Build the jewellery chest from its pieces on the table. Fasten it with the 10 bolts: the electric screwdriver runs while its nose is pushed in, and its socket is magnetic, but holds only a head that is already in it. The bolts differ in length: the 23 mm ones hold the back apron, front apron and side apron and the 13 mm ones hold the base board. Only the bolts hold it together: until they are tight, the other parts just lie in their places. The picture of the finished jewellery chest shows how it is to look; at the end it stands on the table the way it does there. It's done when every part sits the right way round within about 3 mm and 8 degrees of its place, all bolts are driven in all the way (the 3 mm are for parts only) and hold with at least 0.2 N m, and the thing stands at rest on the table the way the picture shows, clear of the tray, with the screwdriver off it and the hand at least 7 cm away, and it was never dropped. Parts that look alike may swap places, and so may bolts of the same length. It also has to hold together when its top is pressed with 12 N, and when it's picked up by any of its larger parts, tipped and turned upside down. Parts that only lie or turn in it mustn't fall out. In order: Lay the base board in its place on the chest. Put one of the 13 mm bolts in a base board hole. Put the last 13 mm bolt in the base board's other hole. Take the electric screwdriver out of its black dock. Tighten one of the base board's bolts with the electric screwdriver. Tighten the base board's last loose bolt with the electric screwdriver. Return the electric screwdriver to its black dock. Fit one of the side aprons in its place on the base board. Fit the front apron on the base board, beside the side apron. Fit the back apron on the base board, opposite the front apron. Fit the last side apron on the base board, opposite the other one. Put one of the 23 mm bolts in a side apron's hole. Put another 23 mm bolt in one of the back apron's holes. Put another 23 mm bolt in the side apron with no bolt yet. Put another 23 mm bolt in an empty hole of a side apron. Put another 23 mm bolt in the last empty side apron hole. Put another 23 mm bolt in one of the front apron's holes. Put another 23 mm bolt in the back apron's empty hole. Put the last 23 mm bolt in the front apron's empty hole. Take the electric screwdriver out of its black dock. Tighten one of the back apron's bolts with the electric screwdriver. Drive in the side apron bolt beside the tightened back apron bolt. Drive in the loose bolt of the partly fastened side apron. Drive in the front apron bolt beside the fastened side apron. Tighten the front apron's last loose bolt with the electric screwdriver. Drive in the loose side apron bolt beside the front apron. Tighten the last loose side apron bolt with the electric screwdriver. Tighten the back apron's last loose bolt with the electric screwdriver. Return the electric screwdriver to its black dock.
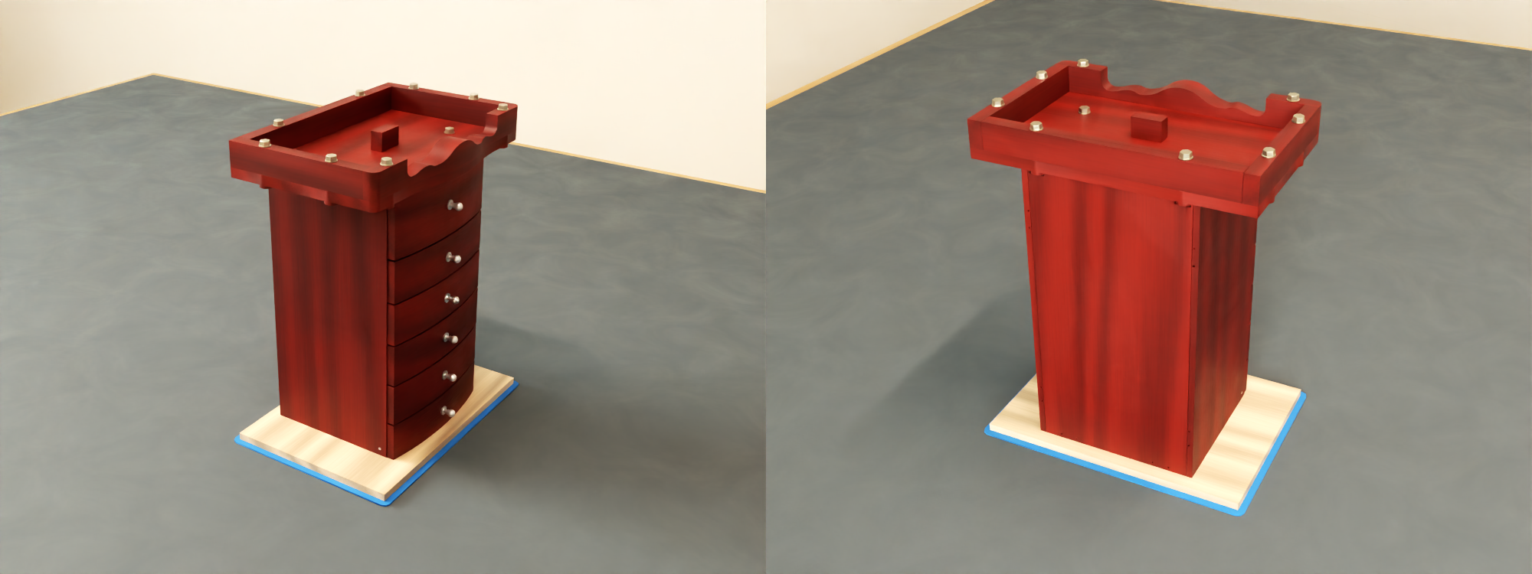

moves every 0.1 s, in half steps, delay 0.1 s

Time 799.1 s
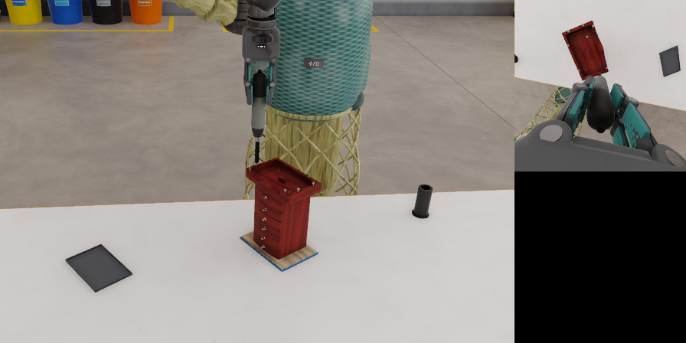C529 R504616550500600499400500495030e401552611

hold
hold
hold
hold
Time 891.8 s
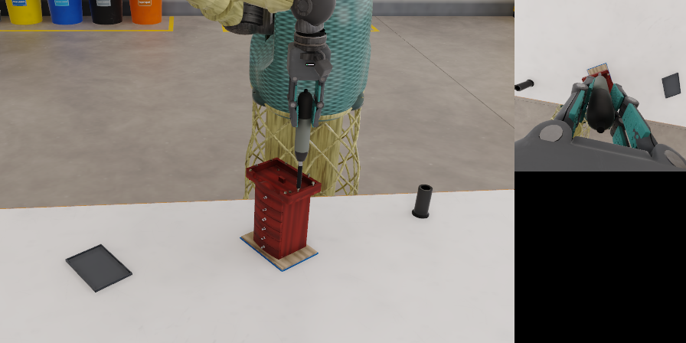C529 R528616520500600499400500495030e430547589

R500500500e496508499
hold
hold
R502500502
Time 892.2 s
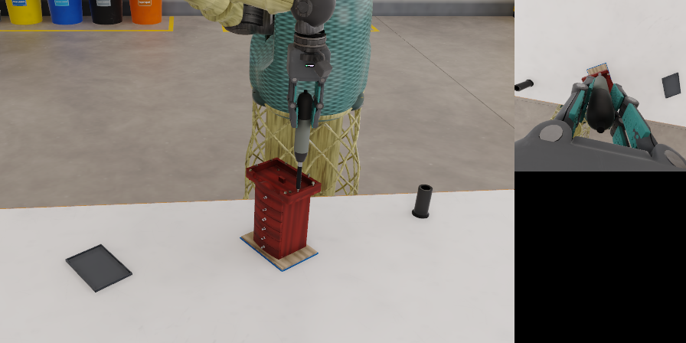C529 R528616520500600499400500495030e430548588

hold
hold
hold
hold
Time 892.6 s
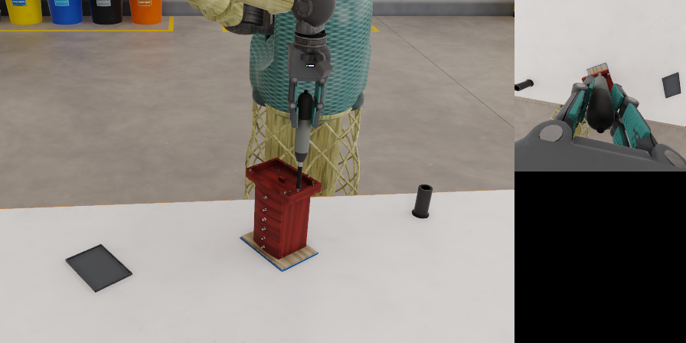C529 R528616520499600499400499495030e430548588

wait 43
R500496500
hold
R500494500
hold
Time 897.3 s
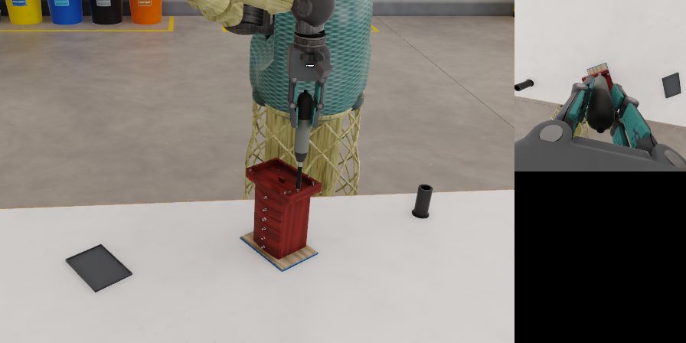C529 R528616520500600499400500495030e430548588

R502496500
hold
R500500500
hold
